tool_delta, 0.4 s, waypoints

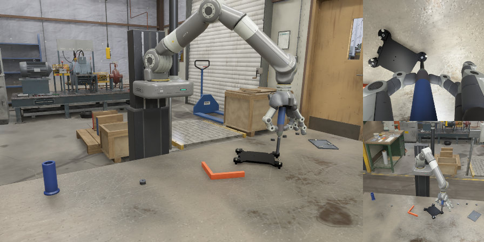R 437 297 1127, 1 100 0, 97 -1 22, 22, tips 0 -26 157, 30 103 173, 0 19 159, -30 95 176. Base. Camera 426, 0 22 98, 100 0 0

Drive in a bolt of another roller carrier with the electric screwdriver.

R500498513500500500486t500515493i500505497m500476487 B500500500
